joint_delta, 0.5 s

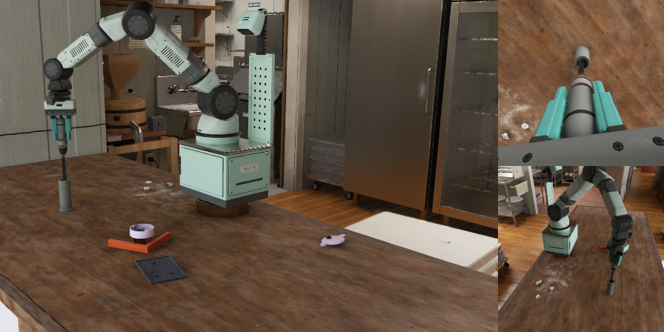R joints 14 40 -34 93 26 55 66, 420 -339 259, 1 1 -100, 85 -53 0, 31. Camera 1214 1442 597, -66 -71 -23, -74 68 1

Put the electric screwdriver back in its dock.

R529574543527548402466469
